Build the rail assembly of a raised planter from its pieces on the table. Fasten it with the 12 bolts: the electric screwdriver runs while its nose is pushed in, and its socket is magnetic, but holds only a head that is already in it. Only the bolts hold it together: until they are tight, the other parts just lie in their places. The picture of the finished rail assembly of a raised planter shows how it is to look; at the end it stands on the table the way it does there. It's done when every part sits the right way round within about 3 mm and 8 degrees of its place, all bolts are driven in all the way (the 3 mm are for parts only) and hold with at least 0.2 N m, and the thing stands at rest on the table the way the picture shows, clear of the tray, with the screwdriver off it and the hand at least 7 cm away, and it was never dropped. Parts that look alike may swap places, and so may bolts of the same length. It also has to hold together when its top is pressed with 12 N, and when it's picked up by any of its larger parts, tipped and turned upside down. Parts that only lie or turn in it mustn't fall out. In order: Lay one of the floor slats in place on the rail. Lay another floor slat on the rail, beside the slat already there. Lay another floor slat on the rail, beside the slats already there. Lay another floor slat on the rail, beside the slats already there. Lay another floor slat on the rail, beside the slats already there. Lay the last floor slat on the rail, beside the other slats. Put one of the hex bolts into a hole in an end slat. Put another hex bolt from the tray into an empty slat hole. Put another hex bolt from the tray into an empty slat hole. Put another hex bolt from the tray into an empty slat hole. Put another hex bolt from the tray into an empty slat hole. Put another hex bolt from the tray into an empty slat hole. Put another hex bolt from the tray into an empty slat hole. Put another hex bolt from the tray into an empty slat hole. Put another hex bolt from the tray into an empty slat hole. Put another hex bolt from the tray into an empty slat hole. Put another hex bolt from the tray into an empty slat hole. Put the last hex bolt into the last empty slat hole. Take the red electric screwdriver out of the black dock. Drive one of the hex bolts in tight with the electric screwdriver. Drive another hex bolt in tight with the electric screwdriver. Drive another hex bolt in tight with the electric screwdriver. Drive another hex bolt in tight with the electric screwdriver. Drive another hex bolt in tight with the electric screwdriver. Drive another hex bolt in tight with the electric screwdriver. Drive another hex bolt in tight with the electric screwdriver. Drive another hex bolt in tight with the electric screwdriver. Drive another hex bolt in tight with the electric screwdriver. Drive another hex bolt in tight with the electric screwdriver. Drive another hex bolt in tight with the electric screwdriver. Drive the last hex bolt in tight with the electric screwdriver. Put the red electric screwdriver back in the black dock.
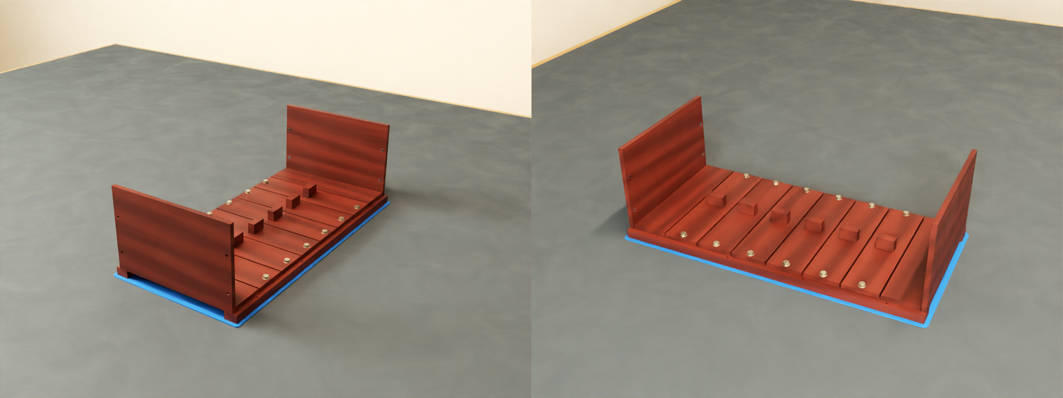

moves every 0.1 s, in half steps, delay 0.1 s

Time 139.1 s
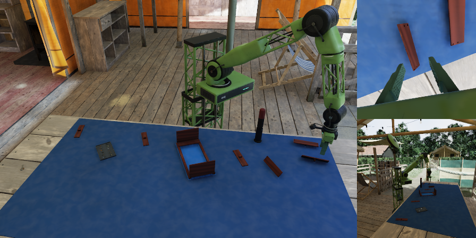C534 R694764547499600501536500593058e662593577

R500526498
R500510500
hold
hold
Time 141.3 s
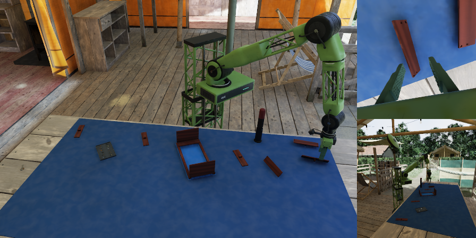C534 R693771547499600500536500593058e665600574

R500530500
R500522500
R500512500
R500508500
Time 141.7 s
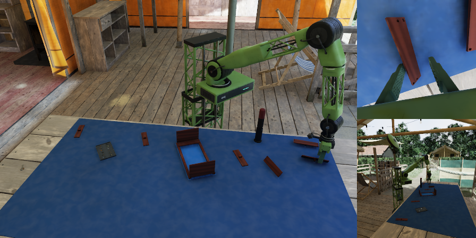C534 R694776547499600500536500593058e667604573

R500506500500500498460
R500502500500500500460
R498500500500500500460
R500500500500500500460
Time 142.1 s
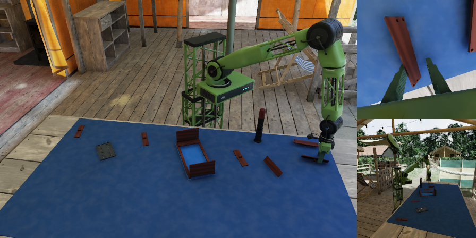C534 R693776547499600500536500593030e667604572

R500500500500500500470
hold
hold
hold
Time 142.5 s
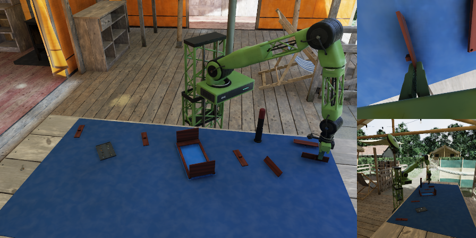C534 R693776547499600500536500593004e667604572

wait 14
R500500500500500500514
hold
hold
hold
